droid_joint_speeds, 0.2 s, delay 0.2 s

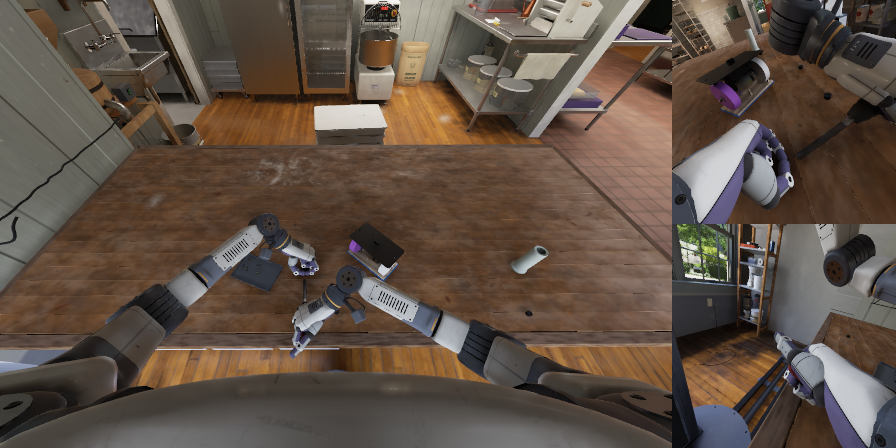R joints 21 17 -63 89 86 -70 -52, 240 80 14, -51 15 -85, -19 94 28, 0, tips 66 95 80, 22 45 79, 6 37 67, -11 35 65, -28 45 73. L joints 34 26 -50 71 85 -76 -56, 454 103 -5, -35 -3 -94, -9 100 1, 0, tips 18 -41 105, 19 -53 107, 7 -45 63, -10 -43 56, -22 -42 51. Torso joints 754. Base. Head 0 52. Camera 125 0 698, 61 0 -79, 0 -100 0

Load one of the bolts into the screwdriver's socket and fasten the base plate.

[0.08, -0.05, 0.03, -0.12, 0.05, -0.05, -0.05, 1.00, 0.000, 0.000, 0.000, 0.000, 0.000, 0.000, 0.000, 0.000, 0.000, 0.000, 0.000, 0.000, 0.000, 0.000, 0.000, 0.00, 0.00, 0.00, 0.00, 0.00, 0.00, 0.00, 1.00, 0.000, 0.000, 0.000, 0.000, 0.000, 0.000, 0.000, 0.000, 0.000, 0.000, 0.000, 0.000, 0.000, 0.000, 0.000, 0.000, 0.000, 0.000, 0.00, 0.00, 0.00]
